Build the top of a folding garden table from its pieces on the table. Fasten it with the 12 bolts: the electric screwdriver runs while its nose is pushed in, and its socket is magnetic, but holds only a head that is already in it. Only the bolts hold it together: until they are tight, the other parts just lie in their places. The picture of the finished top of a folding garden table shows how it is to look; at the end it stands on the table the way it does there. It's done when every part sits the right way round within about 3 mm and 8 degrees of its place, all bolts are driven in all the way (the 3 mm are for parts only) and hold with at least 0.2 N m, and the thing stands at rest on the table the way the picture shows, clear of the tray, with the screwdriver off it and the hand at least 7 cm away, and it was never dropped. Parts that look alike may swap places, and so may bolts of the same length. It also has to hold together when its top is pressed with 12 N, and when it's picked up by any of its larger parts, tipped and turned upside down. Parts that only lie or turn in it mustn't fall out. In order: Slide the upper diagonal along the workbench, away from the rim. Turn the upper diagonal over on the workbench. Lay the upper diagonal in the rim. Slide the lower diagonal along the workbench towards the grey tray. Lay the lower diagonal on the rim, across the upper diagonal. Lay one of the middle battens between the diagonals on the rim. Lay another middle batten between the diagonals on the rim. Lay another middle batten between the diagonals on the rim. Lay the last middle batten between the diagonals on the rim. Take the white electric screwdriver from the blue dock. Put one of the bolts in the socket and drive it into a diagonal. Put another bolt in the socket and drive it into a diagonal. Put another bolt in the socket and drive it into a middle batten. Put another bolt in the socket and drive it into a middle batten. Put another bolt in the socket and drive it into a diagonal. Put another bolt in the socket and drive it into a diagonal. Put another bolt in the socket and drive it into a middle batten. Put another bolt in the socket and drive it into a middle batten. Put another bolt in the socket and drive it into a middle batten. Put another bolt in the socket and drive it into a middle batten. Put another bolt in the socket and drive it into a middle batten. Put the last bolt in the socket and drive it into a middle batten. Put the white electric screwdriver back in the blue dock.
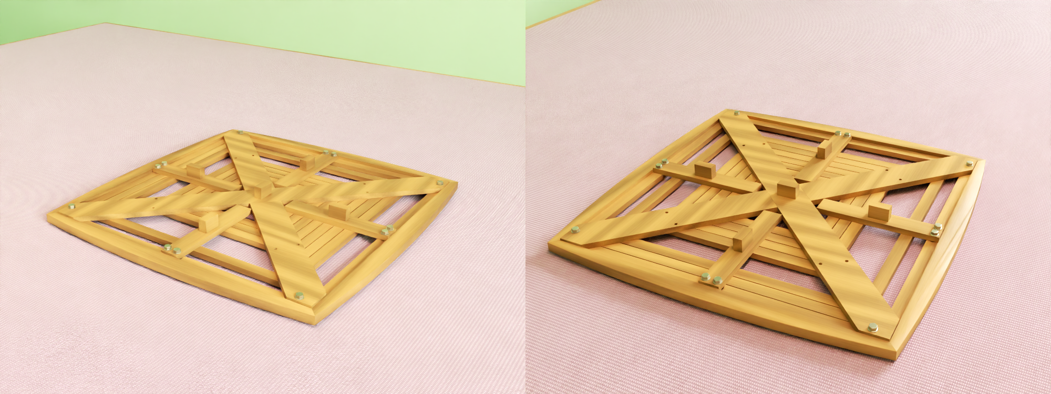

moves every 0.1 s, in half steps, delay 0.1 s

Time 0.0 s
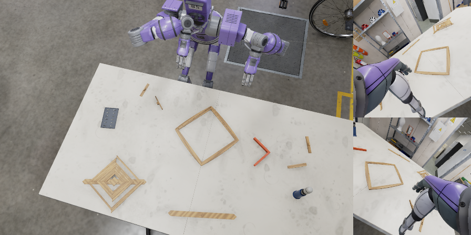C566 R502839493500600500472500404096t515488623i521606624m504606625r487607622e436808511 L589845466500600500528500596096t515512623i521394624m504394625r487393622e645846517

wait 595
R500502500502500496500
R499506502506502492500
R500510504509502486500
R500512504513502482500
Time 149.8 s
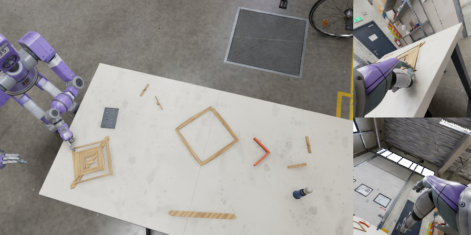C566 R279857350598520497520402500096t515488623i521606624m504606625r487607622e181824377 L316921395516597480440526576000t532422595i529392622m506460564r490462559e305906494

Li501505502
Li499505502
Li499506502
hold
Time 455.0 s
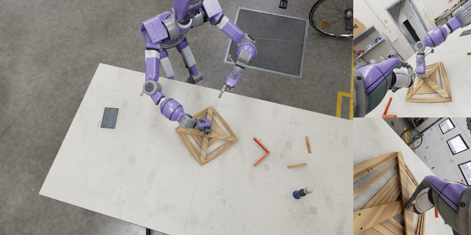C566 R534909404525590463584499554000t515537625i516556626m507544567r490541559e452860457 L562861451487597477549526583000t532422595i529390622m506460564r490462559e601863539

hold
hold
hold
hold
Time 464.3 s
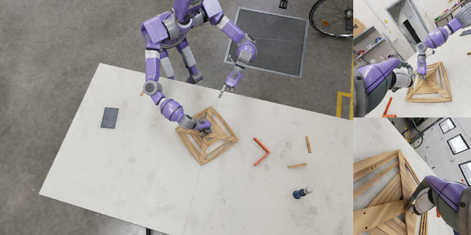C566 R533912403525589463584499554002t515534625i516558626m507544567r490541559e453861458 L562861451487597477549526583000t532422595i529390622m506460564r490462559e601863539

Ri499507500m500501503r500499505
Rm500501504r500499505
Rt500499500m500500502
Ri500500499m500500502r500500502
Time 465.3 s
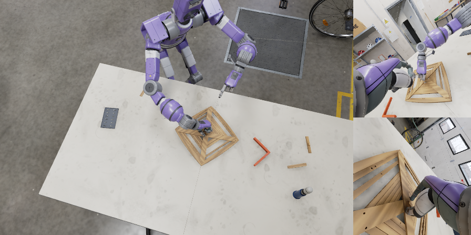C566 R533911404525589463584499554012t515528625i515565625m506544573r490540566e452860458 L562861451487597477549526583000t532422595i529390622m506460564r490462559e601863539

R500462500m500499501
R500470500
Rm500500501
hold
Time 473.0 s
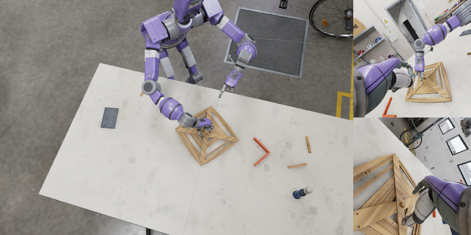C566 R534905405525590464584499555049t515503624i515590625m506544574r490540566e451858457 L562861451487597477549526583000t532422595i529390622m506460564r490462559e601863539

R514500555525496499500
R518498564531496499500
R517498570535496501500
R517498570533494505500
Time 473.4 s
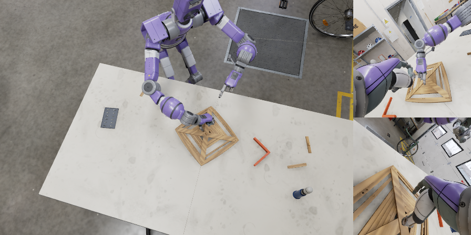C566 R536905415527594480582489555049t515503624i515590625m506544574r490540566e451859457 L562861451487597477549526583000t532422595i529390622m506460564r490462559e601863539

R517498570531494508500
R519498567531494510500
R518500560527496508500e519500498
R513504546521496508500
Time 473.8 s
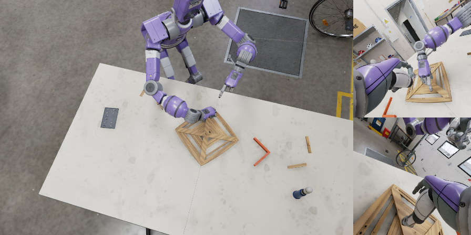C566 R540904432522598505581479555049t515503624i515590625m506544574r490540566e455861458 L562861451487597477549526583000t532422595i529390622m506460564r490462559e601863539

R506512525511498505500
R503520508
R502524501
R500524500
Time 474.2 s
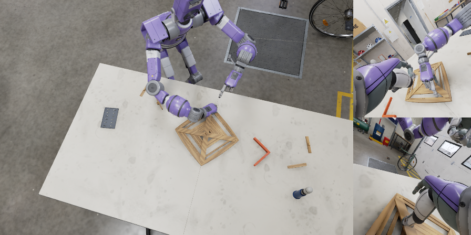C566 R542907437518598512581478554049t515503624i515590625m506544574r490540566e457862458 L562861451487597477549526583000t532422595i529390622m506460564r490462559e601863539

R500524500
R500520500
R504512500
R507506499
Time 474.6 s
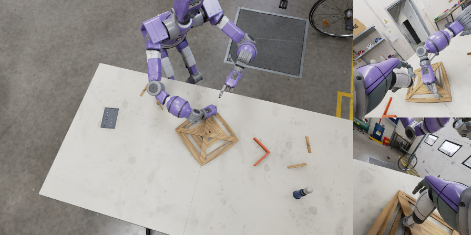C566 R542911437519597512581478554049t515503624i515590625m506544574r490540566e457864459 L562861451487597477549526583000t532422595i529390622m506460564r490462559e601863539

R507502499
R505500498
hold
R500500500
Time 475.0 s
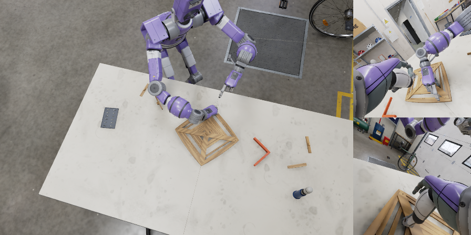C566 R543912437519598512581478554049t515503624i515590625m506544574r490540566e459864459 L562861451487597477549526583000t532422595i529390622m506460564r490462559e601863539

R497500501
R495496502
R496488500
R496480500
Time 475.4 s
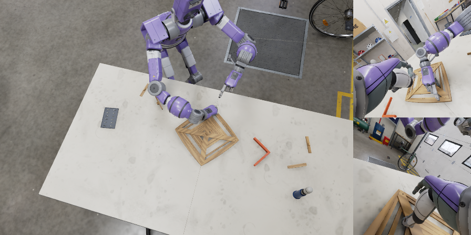C566 R542911437519598512581478554049t515503624i515590625m506544574r490540566e458864459 L562861451487597477549526583000t532422595i529390622m506460564r490462559e601863539

R498470499
R500466500
R500470500
R500480500
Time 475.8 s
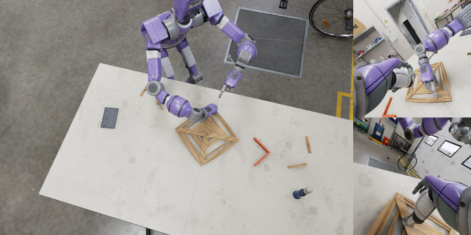C566 R542905437519598512581478554049t515503624i515590625m506544574r490540566e457861458 L562861451487597477549526583000t532422595i529390622m506460564r490462559e601863539

hold
R500498500
hold
hold
hold
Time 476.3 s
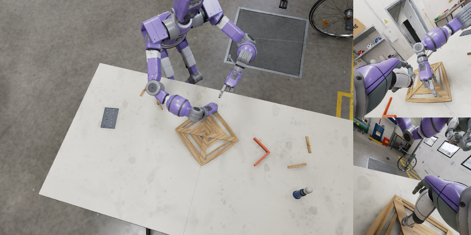C566 R542904437519598512581478554049t515503624i515590625m506544574r490540566e456861458 L562861451487597477549526583000t532422595i529390622m506460564r490462559e601863539

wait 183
Lt500506508i498500500m500500501
Lt498525522i494502501m500500504r500500501
Lt490563532i490503502m501499506r500499503
Lt488572523i492504502m501498508r500498506
Lt487559508i493503501m500497507r500498506
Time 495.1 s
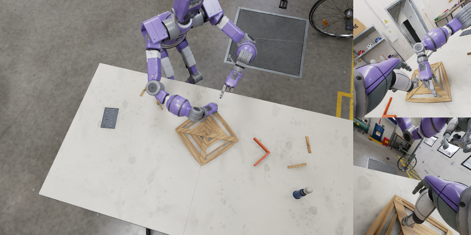C566 R542904437519598512581478554049t515503624i515590625m506544574r490540566e456861458 L562861451487597477549526583034t525475627i520392623m506459570r490461562e601863539

Lt491532497
Lt494519496i497501500
hold
hold
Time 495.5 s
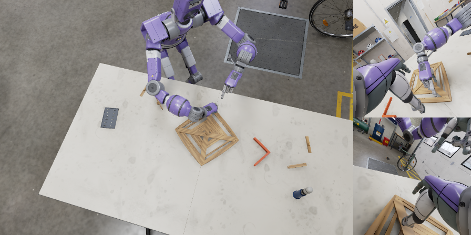C566 R542904437519598512581478554049t515503624i515590625m506544574r490540566e456861458 L562861451487597477549526583070t516510624i515394624m506457574r490460566e601863539

hold
hold
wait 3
Re506514505
Re512528512
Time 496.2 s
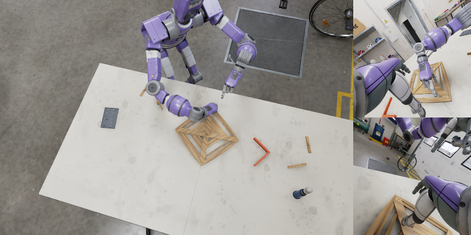C566 R542904437519598512581478554049t515503624i515590625m506544574r490540566e456861458 L562861451487597477549526583072t515512623i515395624m506457574r490460566e601863539

Re516534517
Re518534518
Re520534518
Re521530517
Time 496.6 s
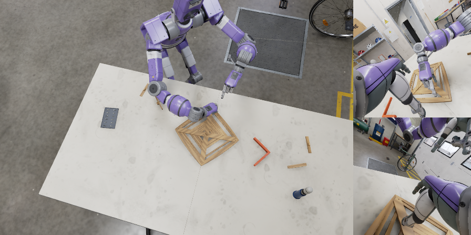C566 R542904437519597512581478554049t515503624i515590625m506544574r490540566e460869462 L562861451487597477549526583072t515512623i515395624m506457574r490460566e601863539

hold
hold
hold
hold
hold
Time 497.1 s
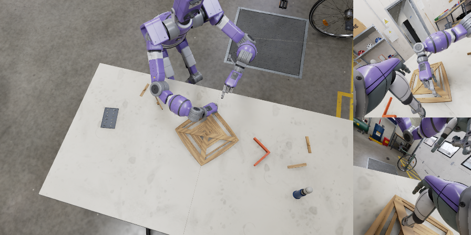C566 R542904437519598512581478554049t515503624i515590625m506544574r490540566e462871463 L562861451487597477549526583072t515512623i515395624m506457574r490460566e601863539

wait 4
R496494500500502500500 L496504498
R487480500500506500500 L488512497503498499500
R471470500500516500500 L479520497504496497500
R453464497501526498500 L475528497505496498500
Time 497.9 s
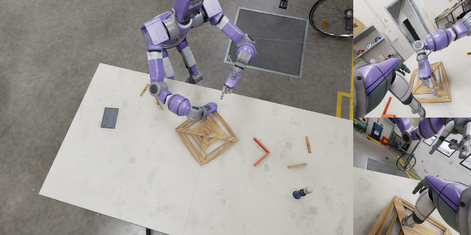C566 R539900437519598511584478550049t515503624i515590625m506544574r490540566e457871463 L560864450488597478548525584072t515512623i515395624m506457574r490460566e600864538

R438462495503534499500 L470534497506494496500
R429460495503538499500 L463542494506494496500
R430460498501536498500 L460544492506494496500
R430460498501536498500 L460546492509492495500
